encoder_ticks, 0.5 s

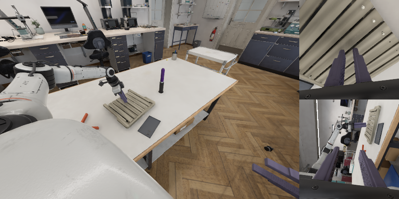R joints 53 64 -80 83 -5 72 -27, 433 -177 980, 0 100 0, 1 0 -100, 46. L joints 80 77 -101 72 104 -57 -48, 470 559 825, 23 -11 -97, 60 80 5, 18. Torso joints 377. Base. Head 38 42. Camera 135 52 1353, 58 46 -67, 62 -78 0
2650,2778,1139,2994,1995,2862,1743,46,2954,2927,895,2865,3234,1399,1502,18,377,0,0,2048,2485,2528

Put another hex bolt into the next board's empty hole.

2650,2778,1139,2994,1995,2861,1743,46,3001,2787,860,3063,2981,1170,1766,18,377,0,0,2048,2486,2528
